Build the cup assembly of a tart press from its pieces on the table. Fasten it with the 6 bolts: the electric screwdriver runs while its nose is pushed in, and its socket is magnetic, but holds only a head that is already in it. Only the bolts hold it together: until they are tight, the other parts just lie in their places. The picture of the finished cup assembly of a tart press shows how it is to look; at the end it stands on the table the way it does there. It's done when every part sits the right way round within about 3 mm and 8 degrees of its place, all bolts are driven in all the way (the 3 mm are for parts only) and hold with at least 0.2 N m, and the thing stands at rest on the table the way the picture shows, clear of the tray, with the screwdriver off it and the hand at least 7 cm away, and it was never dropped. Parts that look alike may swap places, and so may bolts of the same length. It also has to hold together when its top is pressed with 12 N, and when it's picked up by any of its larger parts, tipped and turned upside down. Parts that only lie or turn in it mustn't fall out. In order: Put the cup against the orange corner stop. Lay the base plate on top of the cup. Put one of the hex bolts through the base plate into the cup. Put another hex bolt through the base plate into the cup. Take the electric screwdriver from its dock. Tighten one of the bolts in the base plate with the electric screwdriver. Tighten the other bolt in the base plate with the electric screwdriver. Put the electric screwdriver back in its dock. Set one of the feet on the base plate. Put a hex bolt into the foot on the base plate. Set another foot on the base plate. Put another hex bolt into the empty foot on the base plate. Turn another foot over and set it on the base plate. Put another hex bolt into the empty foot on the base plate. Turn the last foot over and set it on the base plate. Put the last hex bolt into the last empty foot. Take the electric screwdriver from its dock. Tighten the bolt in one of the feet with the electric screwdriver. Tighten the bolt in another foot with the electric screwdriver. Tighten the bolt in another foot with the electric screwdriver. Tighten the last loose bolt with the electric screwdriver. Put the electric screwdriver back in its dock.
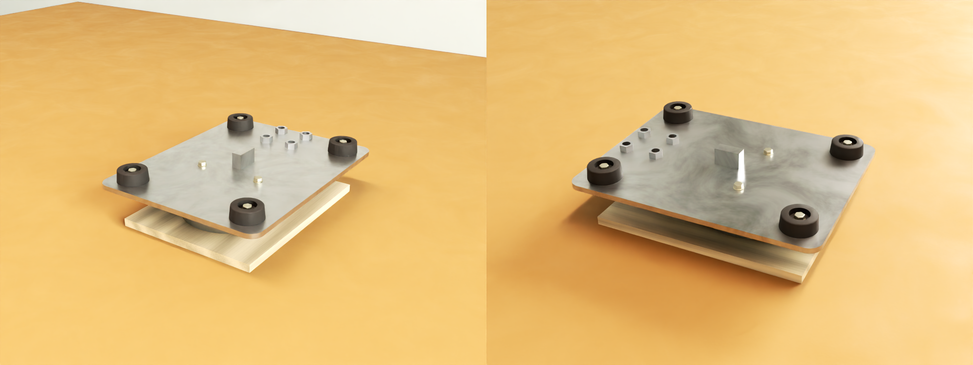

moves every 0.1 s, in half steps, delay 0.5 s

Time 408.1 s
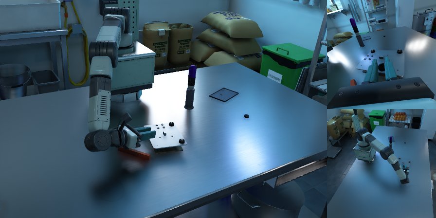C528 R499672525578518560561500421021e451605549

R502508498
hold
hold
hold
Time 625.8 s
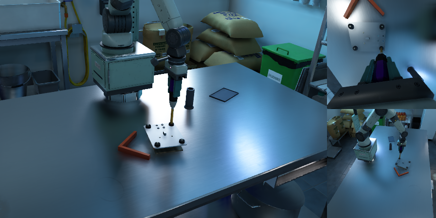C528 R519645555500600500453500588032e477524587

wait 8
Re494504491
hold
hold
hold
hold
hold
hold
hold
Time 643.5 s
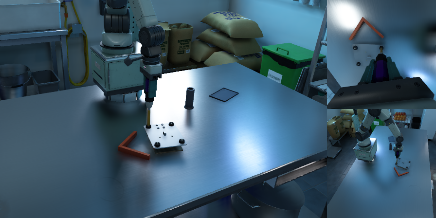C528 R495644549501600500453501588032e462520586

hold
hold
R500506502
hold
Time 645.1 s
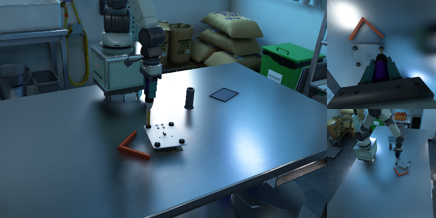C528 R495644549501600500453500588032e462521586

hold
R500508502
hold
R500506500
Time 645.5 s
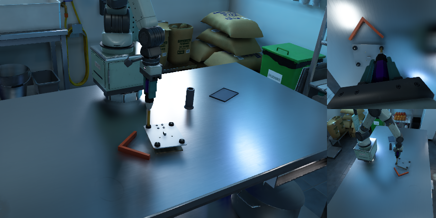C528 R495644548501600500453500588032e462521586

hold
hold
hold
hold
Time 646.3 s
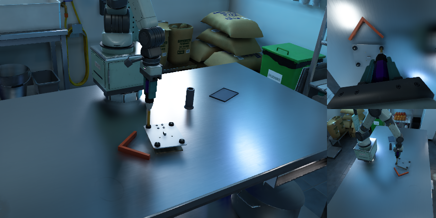C528 R495645548501600500453500588032e462521585

R500504500
R500506500
hold
hold
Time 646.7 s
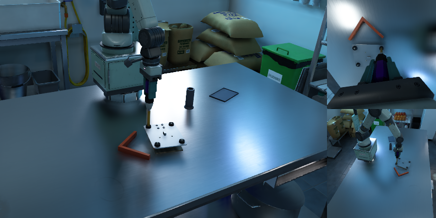C528 R495645549501600500453501588032e462521585

hold
hold
hold
hold
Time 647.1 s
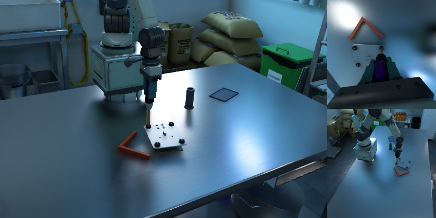C528 R495645549501600500453500588032e462521585

hold
R500508502
hold
R498506500
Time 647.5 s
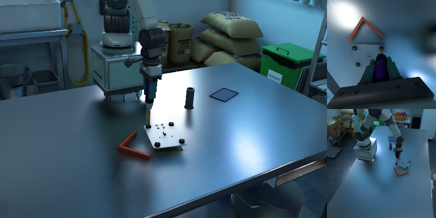C528 R495645548501600500452500588032e462521585

R498506500
hold
hold
hold
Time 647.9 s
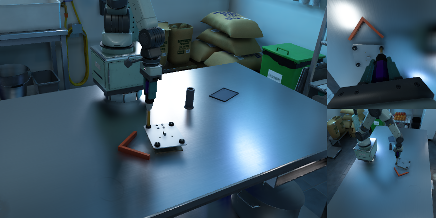C528 R495645549501600500453500588032e462521585

hold
hold
hold
hold
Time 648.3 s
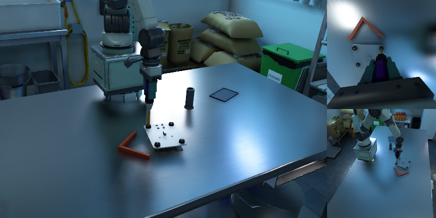C528 R495645548501600500453500588032e462521585

hold
hold
hold
hold
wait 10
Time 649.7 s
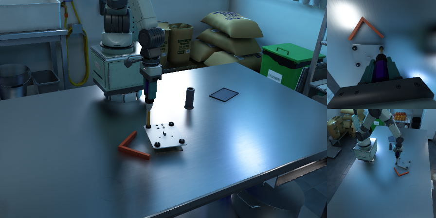C528 R495645548501600500453500588032e462521585

hold
hold
hold
hold
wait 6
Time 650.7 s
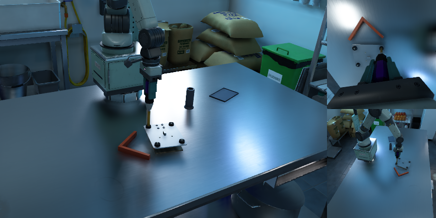C528 R495645548501600500453500588032e462521585

hold
hold
hold
hold
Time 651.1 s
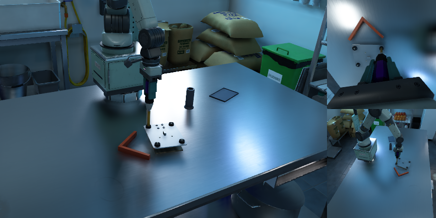C528 R495645548501600500453500588032e462521585

hold
hold
hold
hold
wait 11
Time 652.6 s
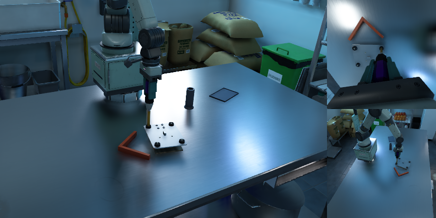C528 R495645548501600500453500588032e462521585

hold
hold
hold
hold
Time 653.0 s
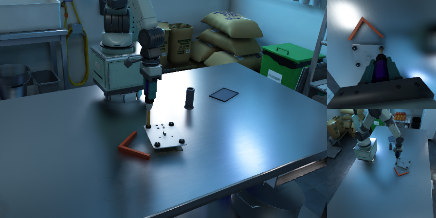C528 R495645548501600500453500588032e462521585

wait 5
R500502502
R500494502
R500486502
R500478500
R500474498
R502484492
R507492475
R512494453
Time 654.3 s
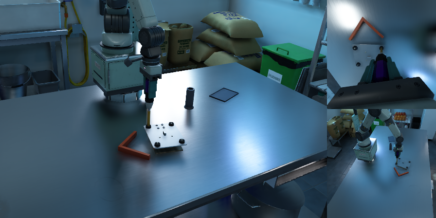C528 R495644549501600500453501588032e462521586

R518492432
R522490413
R525488411
R522490423
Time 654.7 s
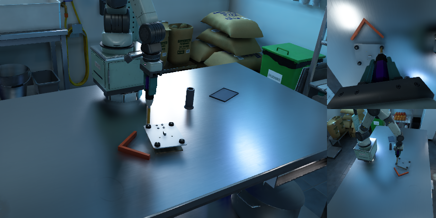C528 R495640547500600500453500588032e461519588

R514494450
R508496471
R502498488
R501498496
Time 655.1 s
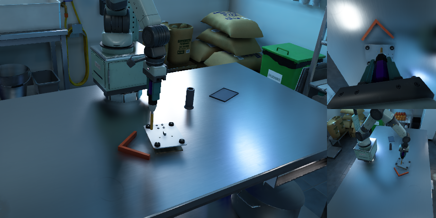C528 R499639531500600500453500588032e462525581

hold
hold
hold
hold
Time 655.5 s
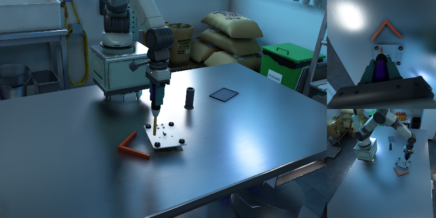C528 R502638522500600500453500588032e463531575

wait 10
R501498496
R506500489
R510504484
R513510476
R513512478
R507508485
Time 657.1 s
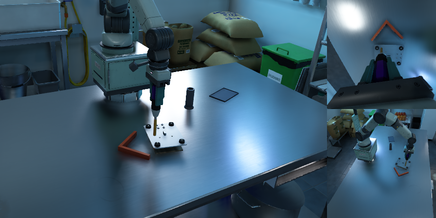C528 R502638521500600500453500588032e463531574

R501502494
R500500500
hold
hold
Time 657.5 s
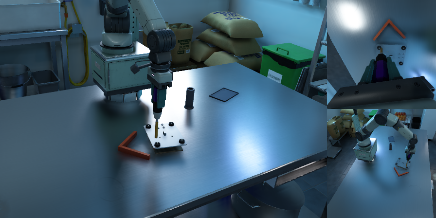C528 R503639518500600500453500588032e464534572

hold
hold
hold
hold
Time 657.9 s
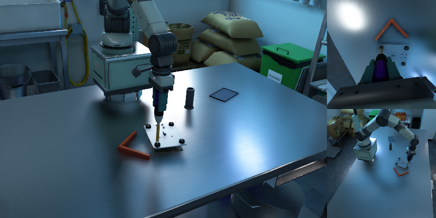C528 R504641516500600500453500588032e465536570

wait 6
R500500500
R500502500
R500504500
hold
R500502500
R500502500
R500502500
R500502500
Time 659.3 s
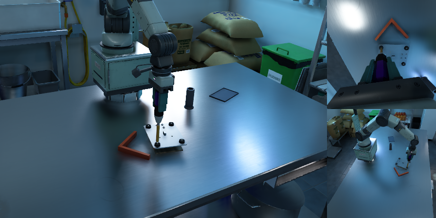C528 R504641516500600500453500588032e465536570

R500504500
hold
R502504500
hold
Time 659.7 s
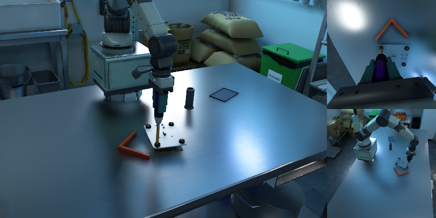C528 R504642516500600500453500588032e465536570

hold
hold
hold
hold
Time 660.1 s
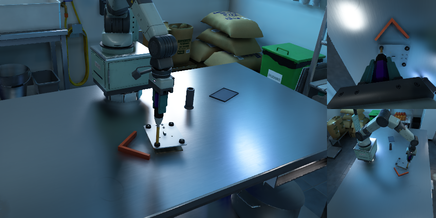C528 R504643516500600500453500588032e465537570

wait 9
R500502502
hold
R502500502
hold
R501500504
hold
R504500503
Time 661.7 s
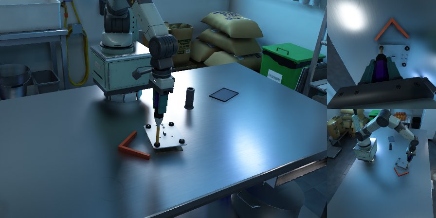C528 R505643516500600500453500588032e466537570

R504500503502500498500
hold
hold
hold
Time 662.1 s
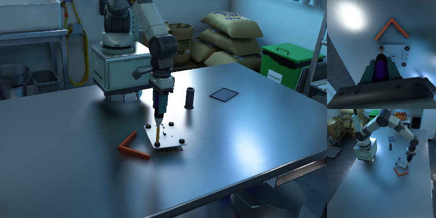C528 R505643517500600499453500588032e466536570

hold
hold
hold
hold
